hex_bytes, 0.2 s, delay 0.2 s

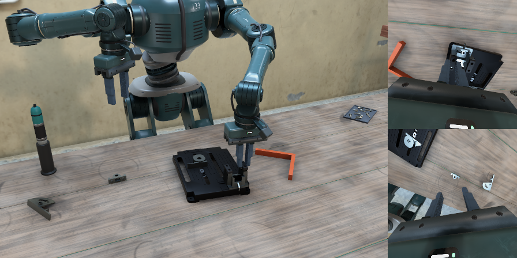R -205 379 937, 0 100 0, -46 0 -89, 46. L 140 563 900, 0 100 2, -97 0 -24, 13. Base. Camera 655, 0 45 89, 100 0 0

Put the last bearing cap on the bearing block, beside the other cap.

800800800800800800942800801828800800800FFF800800800
